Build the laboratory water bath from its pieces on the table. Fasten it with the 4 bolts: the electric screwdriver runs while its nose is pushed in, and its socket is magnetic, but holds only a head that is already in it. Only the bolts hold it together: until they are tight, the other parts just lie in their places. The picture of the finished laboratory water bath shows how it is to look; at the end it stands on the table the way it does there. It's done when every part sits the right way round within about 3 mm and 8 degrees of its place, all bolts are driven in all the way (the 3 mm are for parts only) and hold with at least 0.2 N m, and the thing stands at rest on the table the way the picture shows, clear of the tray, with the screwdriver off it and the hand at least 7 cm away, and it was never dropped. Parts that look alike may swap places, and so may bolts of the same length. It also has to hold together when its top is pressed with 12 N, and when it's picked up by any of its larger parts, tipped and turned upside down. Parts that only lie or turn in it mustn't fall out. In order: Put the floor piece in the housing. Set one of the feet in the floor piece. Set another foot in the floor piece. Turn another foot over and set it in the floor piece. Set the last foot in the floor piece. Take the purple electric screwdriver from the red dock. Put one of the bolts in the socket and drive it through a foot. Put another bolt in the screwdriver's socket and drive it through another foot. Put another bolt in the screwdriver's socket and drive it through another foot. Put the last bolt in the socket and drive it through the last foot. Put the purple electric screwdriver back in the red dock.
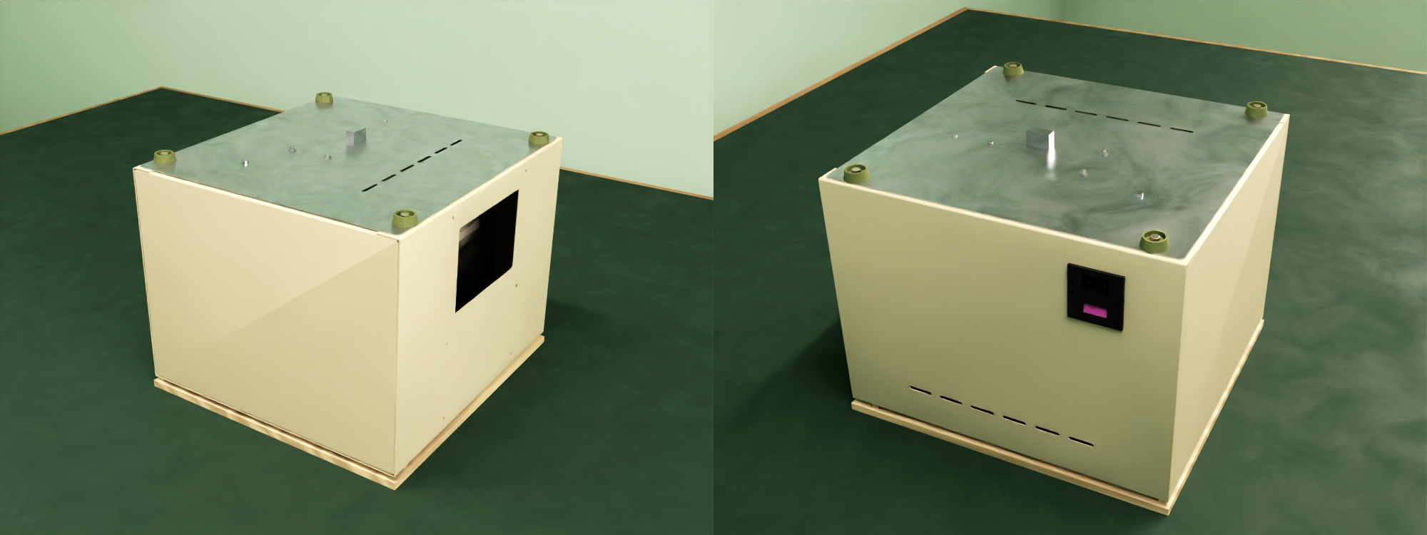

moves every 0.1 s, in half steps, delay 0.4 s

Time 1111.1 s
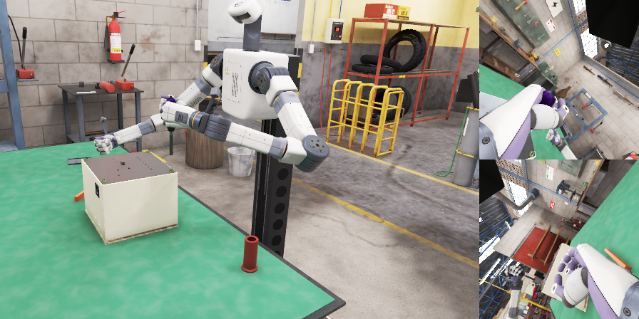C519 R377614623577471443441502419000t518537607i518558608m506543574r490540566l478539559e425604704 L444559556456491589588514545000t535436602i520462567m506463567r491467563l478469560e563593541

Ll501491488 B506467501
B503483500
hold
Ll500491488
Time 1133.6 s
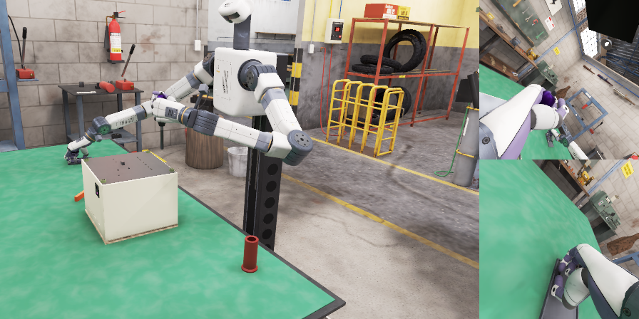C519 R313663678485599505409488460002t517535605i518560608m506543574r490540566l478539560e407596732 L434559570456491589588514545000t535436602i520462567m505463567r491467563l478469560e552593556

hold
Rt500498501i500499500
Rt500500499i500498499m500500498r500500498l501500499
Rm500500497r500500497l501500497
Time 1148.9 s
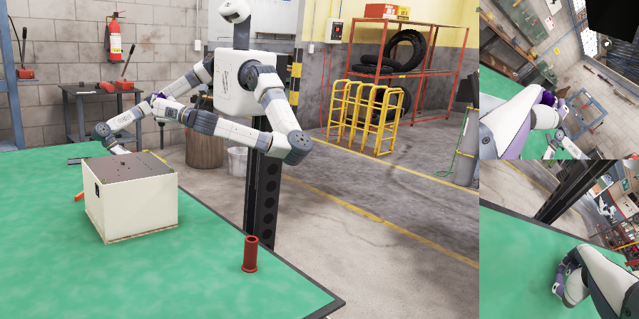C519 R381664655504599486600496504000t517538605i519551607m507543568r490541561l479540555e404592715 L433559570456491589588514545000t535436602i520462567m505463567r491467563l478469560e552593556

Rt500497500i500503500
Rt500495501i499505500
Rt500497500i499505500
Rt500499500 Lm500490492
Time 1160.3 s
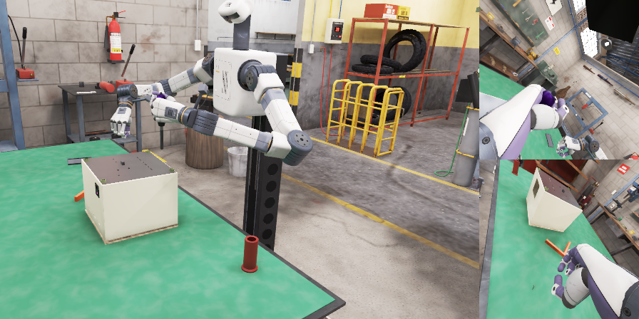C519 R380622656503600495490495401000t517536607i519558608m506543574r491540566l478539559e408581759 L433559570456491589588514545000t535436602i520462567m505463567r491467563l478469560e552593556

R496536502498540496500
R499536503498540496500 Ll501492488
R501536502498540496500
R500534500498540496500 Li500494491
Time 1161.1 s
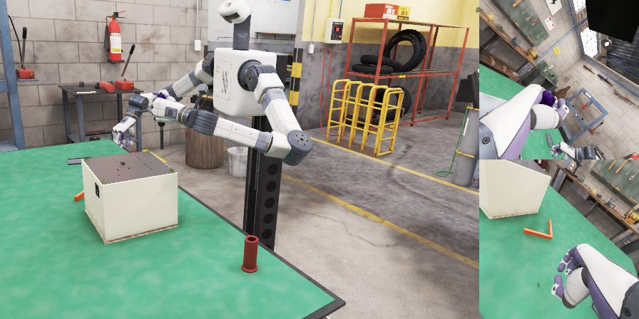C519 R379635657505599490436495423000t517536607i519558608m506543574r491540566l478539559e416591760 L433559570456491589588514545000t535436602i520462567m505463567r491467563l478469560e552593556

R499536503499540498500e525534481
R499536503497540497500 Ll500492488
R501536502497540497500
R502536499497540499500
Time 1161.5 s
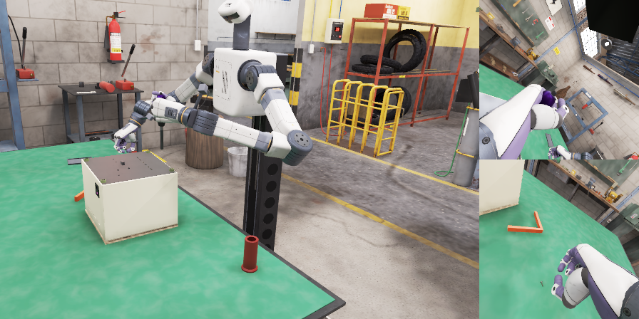C519 R379642657503599487418495443000t517536607i519558608m506543574r491540566l478539559e421599758 L433559570456491589588514545000t535436602i520462567m505463567r491467563l478469560e552593556

R503534501497540499500
R504534500497540499500
R504534500497538499500
R504534500497536499500
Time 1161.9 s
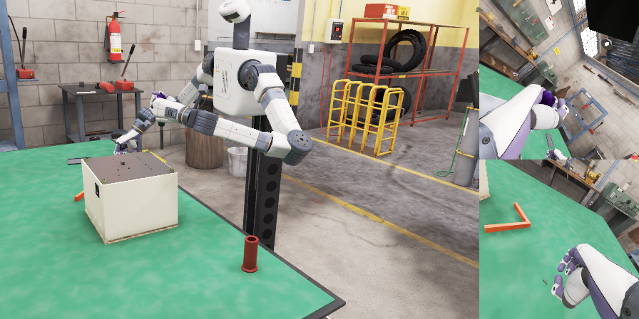C519 R379649657501599484405496469000t517536607i519558608m506543574r491540566l478539559e427606753 L433559570456491589588514545000t535436602i520462567m505463567r491467563l478469560e552593556

R501526502497526499500
R500512500498512501500
Lm500490492
hold
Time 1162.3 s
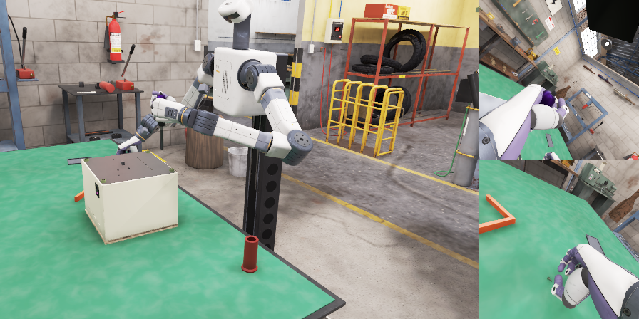C519 R379656657498598482400497495000t517536607i519558608m506543574r491540566l478539559e434613747 L433559570456491589588514545000t535436602i520462567m505463567r491467563l478469560e552593556

hold
hold
hold
hold
hold
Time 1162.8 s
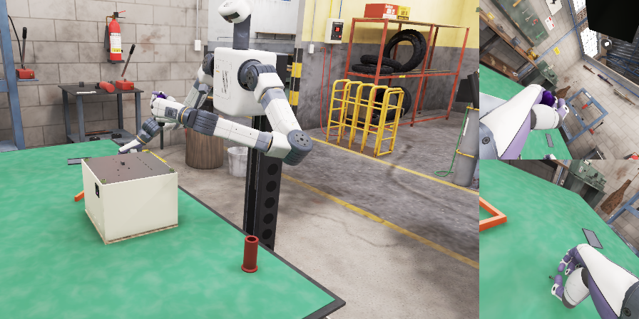C519 R379658657496598481400496500000t517536607i519558608m506543574r491540566l478539559e435614745 L433559570456491589588514545000t535436602i520462567m506463567r491467563l478469560e552593556

Li501494490
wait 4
Lr498489491
hold
hold
R500504500
R502510499e497500499
R504516498
R504518498
R504518498 Li500494491
R502518499
R502516499
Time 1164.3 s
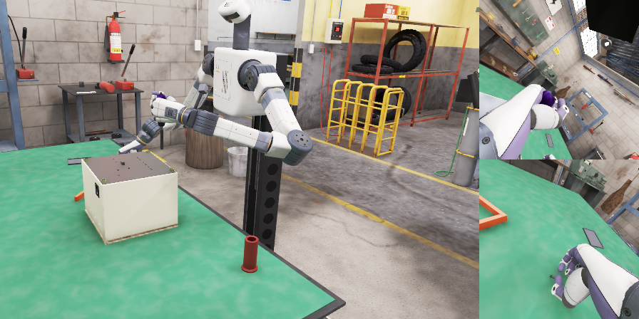C519 R380659657496598481400496500000t517536607i519558608m506543574r491540566l478539559e435615745 L433560570456491589588514545000t535436602i520462567m506463567r490467563l478469560e552593556

R500512500
R500508500
R500508500
R500508500
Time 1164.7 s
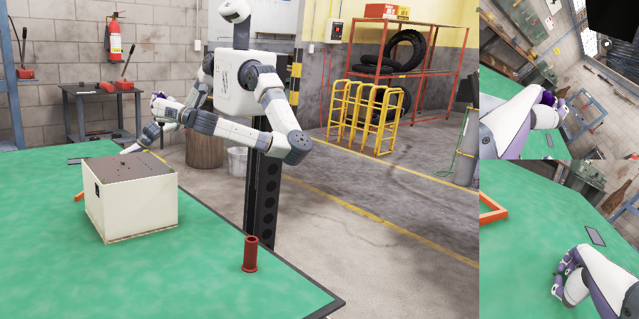C519 R380662657496598481400496500000t517536607i519558608m506543574r491540566l478539559e436615745 L433559570456491589588514545000t535436602i520462567m506463567r490467563l478469560e552593556

Lm499491492r499489491
hold
hold
Li501494491
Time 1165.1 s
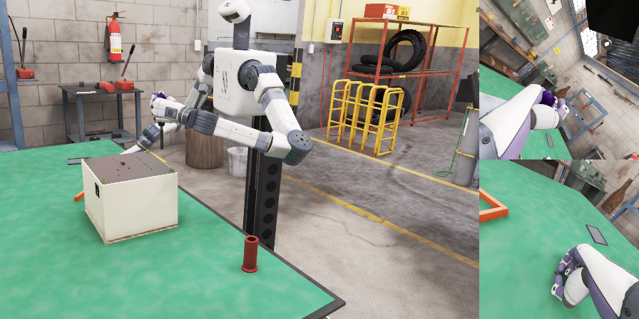C519 R380664657496598481400496500000t517536606i519558608m506543574r491540566l478539559e436616744 L433559570456491589588514545000t535436602i520462567m506463567r490467563l478469560e552593556

hold
hold
hold
Rt500499501 Lm500491492
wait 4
Rt500503501i500495500
hold
Rt500503500i500495499
Rt500503500i501496499
Rt500503500
Rt500500501i500499500
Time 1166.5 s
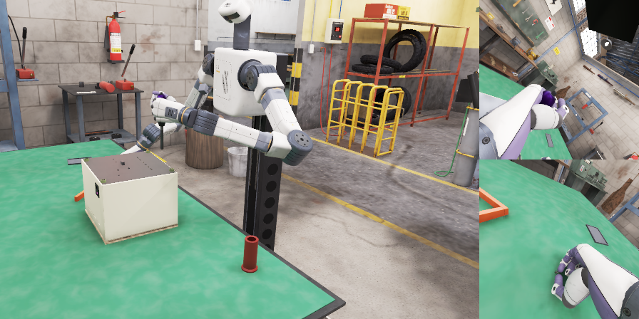C519 R380664657496598481400496500000t518538606i519555608m506543574r491540566l478539559e436616744 L433559570456491589588514545000t535436602i520462567m505463567r491467563l478469560e552593556

Rt500500499i500498498m500501499r500500499
Rm500500497r499500497l501500498
Rt500501499i500497498 Ll501491489
Ri500497499m500500497r500500497l501500497 Li500493491
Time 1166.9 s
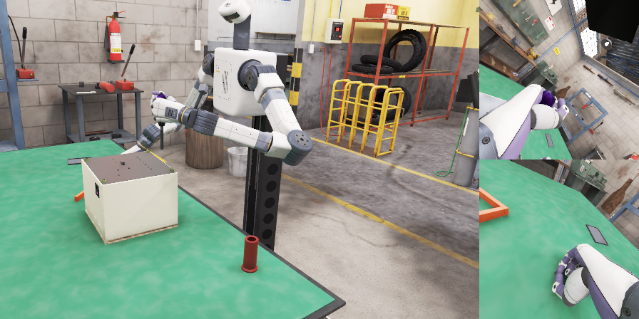C519 R380664657496598481400496500000t518540606i519553608m506543574r491540566l478539559e436616744 L433559570456491589588514545000t535436602i520462567m505463567r491467563l478469560e552593556

Rm500500497r500501497
Rl500501498
Rm500500498 Lm500491491
Ll500492488
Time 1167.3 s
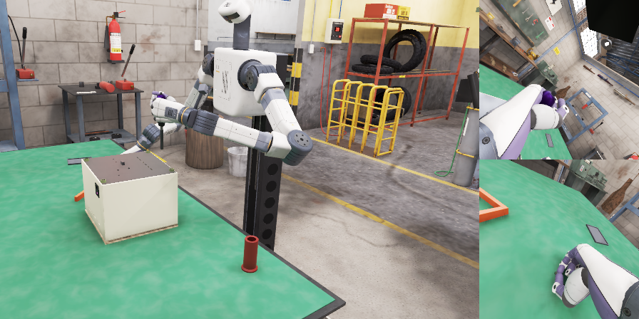C519 R380664657496598481400496500000t518539605i519552607m506543571r490540563l479539557e436616744 L433559570456491589588514545000t535436602i520462567m505463567r491467563l478469561e552593556

hold
R501496502
R501490502
R499482503 Li501494491
R498478501
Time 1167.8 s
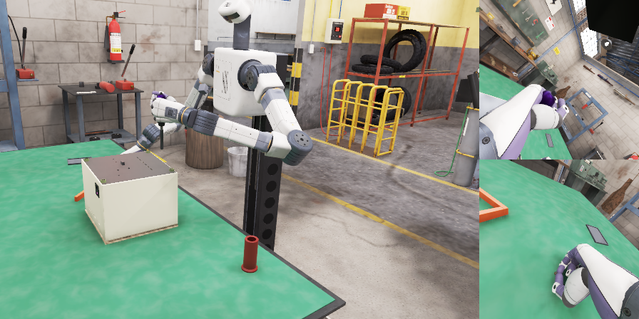C519 R380664657496598481400496500000t518539605i519552608m506543568r490541561l479540555e436616744 L433559570456491589588514545000t535436602i520462567m505463567r491467563l478469561e552593556

R500478500 Lm500491492
R502478499
hold
Lr499490490
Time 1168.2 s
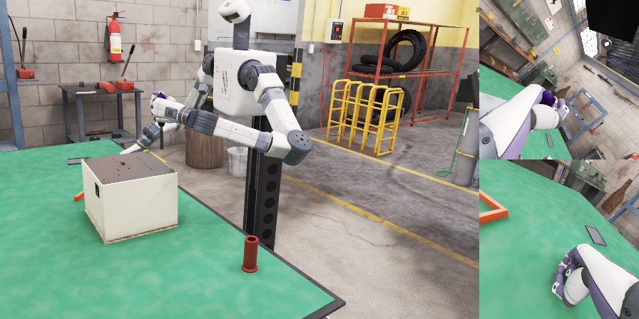C519 R380662657496598481400496500000t518539606i519552608m506543568r490541561l479540555e436615745 L433559570456491589588514545000t535436602i520462567m505463567r491467563l478469561e552593556

Ll500492488
hold
hold
hold
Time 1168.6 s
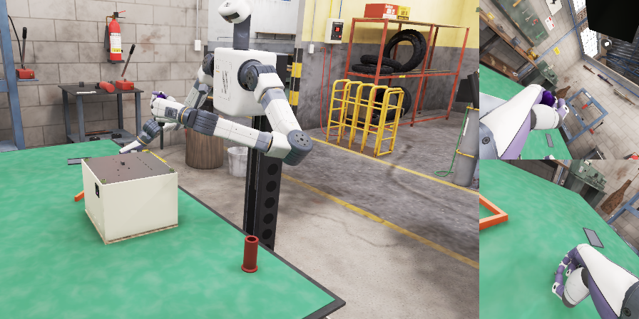C519 R380659657496598481400496500000t518539606i519552608m506543568r490541561l479540555e435615745 L433559570456491589588514545000t535436602i520462567m506463567r491467563l478469561e552593556

hold
hold
hold
hold
hold
hold
hold
Lr499489491
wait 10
Ri500499499 Lr498490491l500492487
hold
hold
hold
hold
hold
Ll500492488
hold
hold
hold
hold
Lr499489491
hold
hold
hold
R500498500
R500484500498498501500 L492496512500504500500
R499464503493496503500e489486522 L481494527500510500500m499490492
R498436505484492504500 L467492551497516499500
R499416507478488505500 L455490570497522499500
R500398506476486505500 L445486586500528500500l501492488
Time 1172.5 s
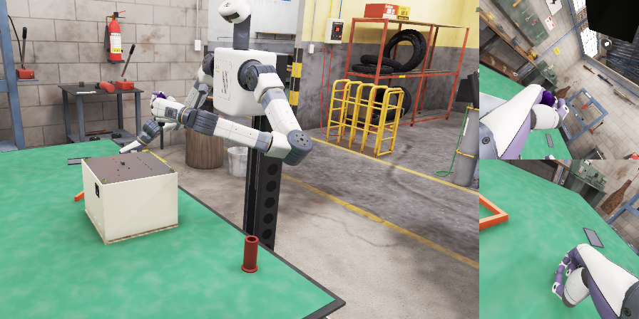C519 R380659657496598481400496500000t518539606i519552608m506543568r490541561l479540555e435615745 L433559570456491589588514545000t535436602i520462567m506463567r491467563l478469560e552593556

R500392506474484504500 L440484590500530500500
R500390504473484503500t501502499e480458551 L438486591497530499500
R499390503473484503500 L439486592497528499500
R499390503473484503500 L439486592497530499500e390502506
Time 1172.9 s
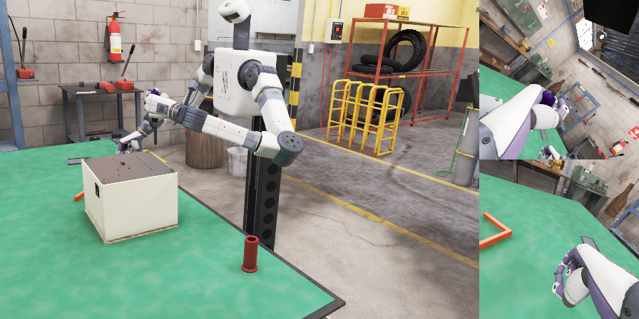C519 R380645657495595470400493495000t518539606i519552608m506543568r490541561l479540555e434611751 L427558581467491594593514534000t535436602i520462567m505463567r491467563l478469560e544594553

R502392506472484501500 L440484585500530500500
R500392504471484499500 L439484584500530500500m500491492
R496394502471484497500 L439486588499528498500e388494527
R493402499470484495500 L441484587497528499500i500494491
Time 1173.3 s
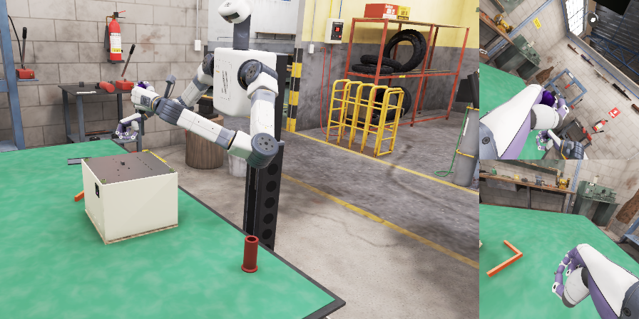C519 R380623657496588453402489486000t518539606i519552608m506543568r490541561l479540555e430604761 L415555599487491599598514514000t535436602i520462567m505463567r491467563l478469560e523596552

R494410496470482495500e484454530 L444482579498526501500l500492488
R499424492469482493500 L454482567498522501500
R501438487468482491500 L467488551498516501500
R504458479468482490500 L482494529497508499500
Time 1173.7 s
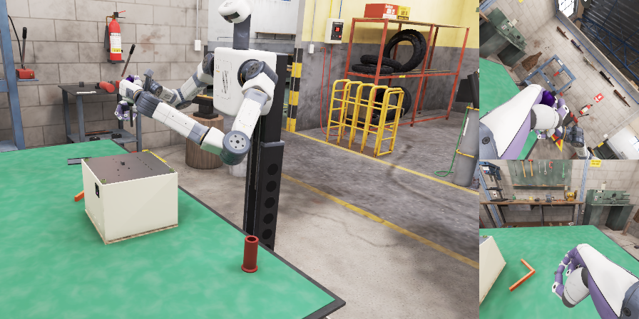C519 R380601657503578437404486478000t518539606i519552607m506543568r490541561l479540555e427595768 L404552617508491599599513493000t535436602i520462567m505463567r491467563l478469560e501596557

R506472472468482490500 L494498511
R510490466469480487500t500502499 L500498500500500500500
R510506461469480487500 Lm500491492
R508524456470480484500
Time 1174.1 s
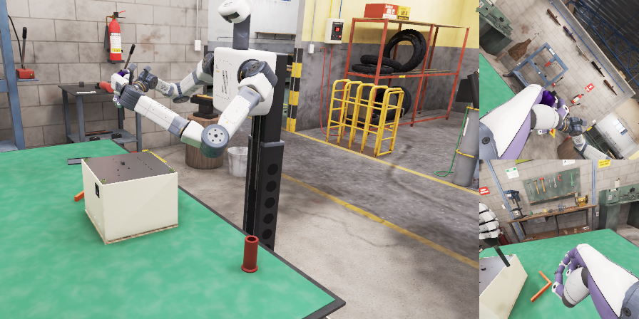C519 R380585654517560422406485468000t518539606i519552607m506543568r490541561l479540555e424587773 L395550629523491597597514478000t535436602i520462567m505463567r491467563l478469560e482593565

R507538449469482483500 L498500501498500501500
R509552444470482480500 L500500500
R512566441472482479500
R515580437474480478500 Li501494491
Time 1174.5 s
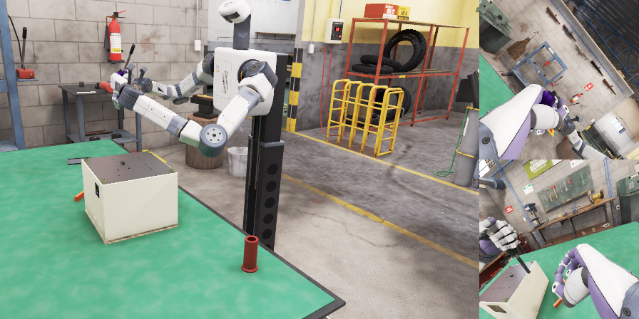C519 R382584647531543415410485460000t518539606i519552607m506543568r490541561l479540555e424589771 L395550629523491597597514478000t535436602i520462567m505463567r491467563l478469560e481593565

R515584437476480478500
R513588436477480475500
R509588433477482475500
R510586431479482474500
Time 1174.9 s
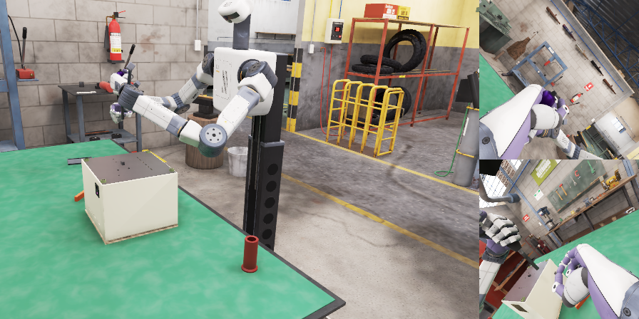C519 R385596634548517414414489449000t518539606i519552607m506543568r490541561l479540555e428605755 L395550629523491597597514478000t535436602i520462567m505463567r491467563l478469560e481593565

R515578431481482475500
R517566441486484477500
R510550457491490482500
R505530476495494489500
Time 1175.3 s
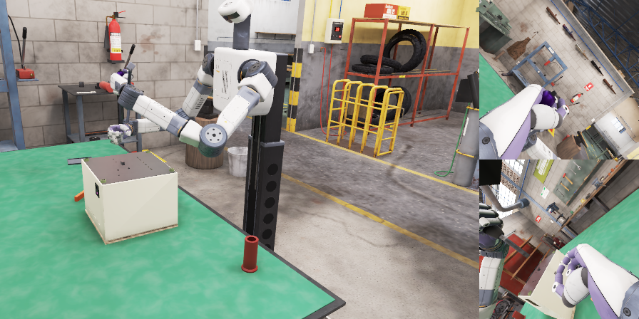C519 R388613621561494421420494440000t518539606i519552607m506543568r490541561l479540555e436619732 L395550629523491597597514478000t535436602i520462567m505463567r491467563l478469560e481593565

hold
R500502500 Lr499490490
hold
hold
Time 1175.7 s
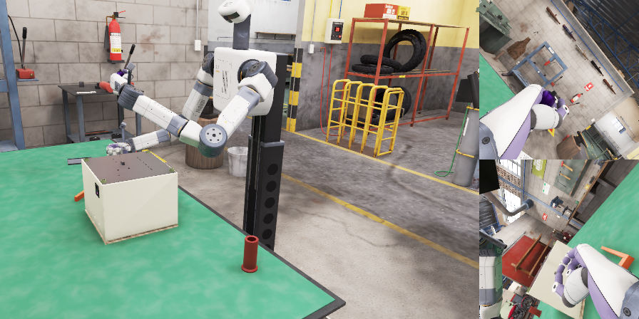C519 R390622612565480427425499434000t518539606i519552607m506543568r490541561l479540555e437620718 L395550629523491597597514478000t535436602i520462567m505463567r491467563l478469560e481593565

hold
hold
hold
Ri500499500 Lr499489491
hold
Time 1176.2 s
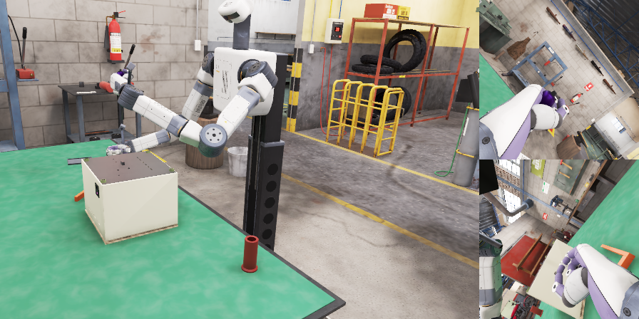C519 R391623612566479427426499433000t518539606i519552607m506543568r490541561l479540555e437620716 L395550629523491597597514478000t535436602i520462567m505463567r491467562l478469560e481593565

hold
hold
hold
hold
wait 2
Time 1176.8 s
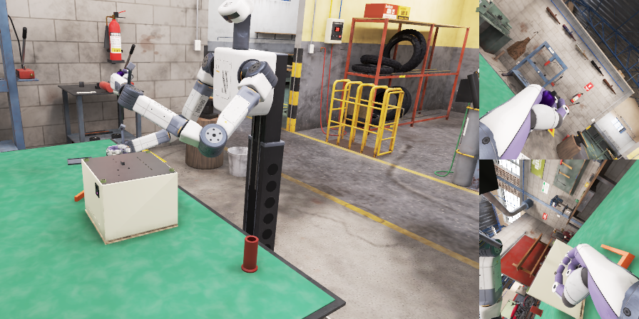C519 R391623612566479427426500433000t518539606i519552608m506543568r490541561l479540555e437620716 L395550629523491597597514478000t535436602i520462567m505463567r491467563l478469560e481593565

hold
hold
hold
hold
hold
Ll500492489
hold
hold
hold
Li500494491
hold
hold
hold
hold
hold
hold
hold
hold
hold
Lr498489491
Li501494491
hold
hold
Ll501492488
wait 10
Lr499489491
Ll500492489
hold
hold
hold
hold
hold
Rt499502499
hold
Rt500502499
Ri500498499
hold
hold
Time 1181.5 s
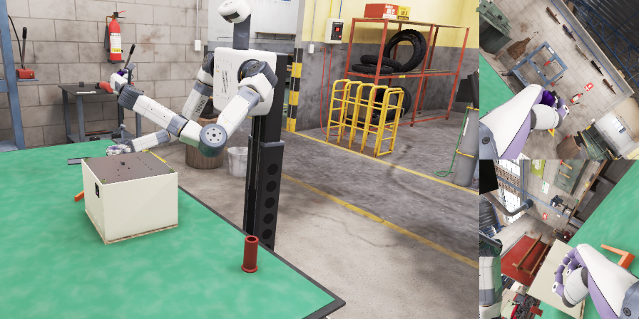C519 R391623612566479427426500433000t517539606i519552608m506543568r490541561l479540555e437620716 L395550629523491597597514478000t535436602i520462567m505463567r491467563l478469560e481593565

hold
hold
hold
Li500494491l500492488
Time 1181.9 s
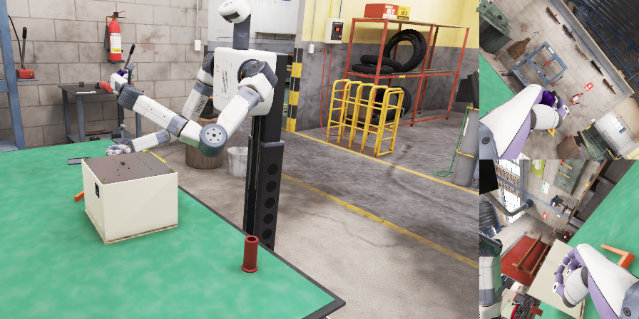C519 R391623612566479427426500433000t517539606i519552608m506543568r490541561l479540555e437620716 L395550629523491597597514478000t535436602i520462567m505463567r491467563l478469560e481593565

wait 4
Lr499490491
R501492502 L498508501498498501500
R501472502500502500500 L495526504498494501500e511510500
R501452502498506501500 L493544503500490500500
R502440499498508501500 L490554502500486500500
R502444499 L491554499500486500500
R504454498500504500500e491496521 L496544500i501494491
R504474500 L499530498
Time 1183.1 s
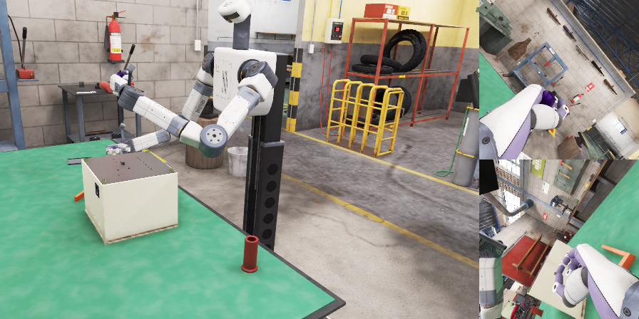C519 R390621612565479427425500433000t517539606i519552608m506543568r490541561l479540555e437620717 L395552630522491597597514480000t535436602i520462567m505463567r491467563l478469560e482594565

R503488501
hold
L501500502498500501500
hold
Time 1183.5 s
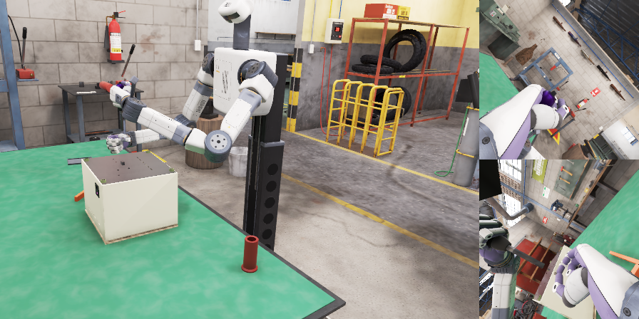C519 R391610611562479425423499437000t517539606i519552608m506543568r490541561l479540555e437620721 L393562630514491599598514487000t535436602i520462567m505463567r491467563l478469560e486600567

hold
L500498500
hold
hold
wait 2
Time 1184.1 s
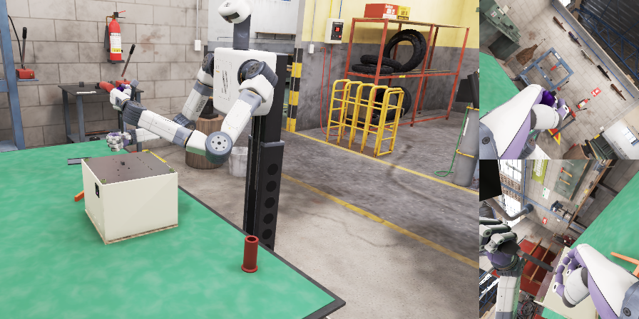C519 R391609612562479424422499437000t517539606i519552608m506543568r490541561l479540555e437620723 L393564630514491599598514488000t535436602i520462567m505463567r491467563l478469560e487600568

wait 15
Rt501502499
hold
hold
hold
hold
hold
hold
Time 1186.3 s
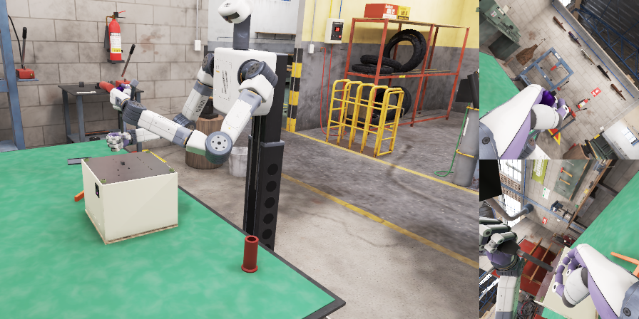C519 R391609612562479424422499437000t518539606i519552608m506543568r490541561l479540555e437620723 L393564630514491599598514488000t535436602i520462567m505463567r491467563l478469560e487600568

hold
hold
hold
hold
hold
Li500494491
hold
hold
hold
Lr498490490
hold
hold
hold
hold
hold
Lr499490491
hold
Li501494491
hold
hold
hold
hold
hold
Lr499489491
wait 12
Ll501492487
hold
hold
R496500502500496500500
R493502505500490500500 Ll500492488
R492502506500490500500
hold
R499500503500498500500
hold
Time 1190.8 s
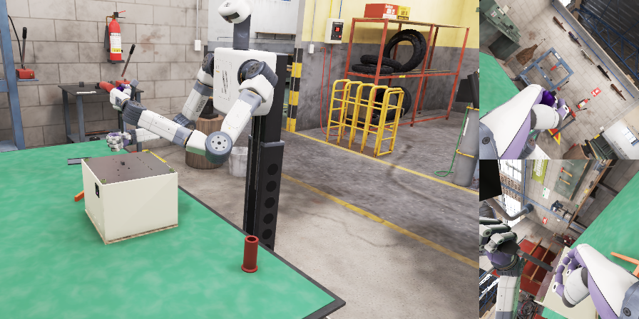C519 R391609612563479425424499435000t518539606i519552608m506543568r490541561l479540555e435619722 L393564630514491599598514488000t535436602i520462567m505463567r491467563l478469560e487600568

hold
hold
hold
hold
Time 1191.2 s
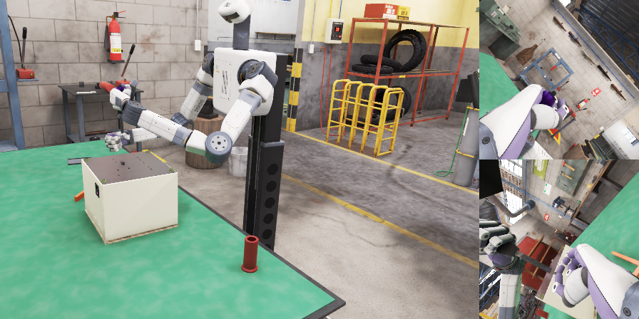C519 R390609613566479428426499433000t518539606i519552608m506543568r490541561l479540555e434619722 L393564630514491599598514488000t535436602i520462567m505463567r491467563l478469560e487600568

hold
hold
hold
hold
hold
hold
hold
hold
Ll500492489
hold
hold
hold
hold
Li500494491
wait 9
Li501494491
hold
hold
hold
hold
hold
hold
Lr499489492
hold
Ll501492488
hold
hold
Lr498490491
hold
hold
hold
hold
hold
hold
hold
Lr499490491
Ll500492489
hold
hold
hold
hold
hold
hold
R500496500 Li500494491
R500494500
R500492500
R500494500
R500494500
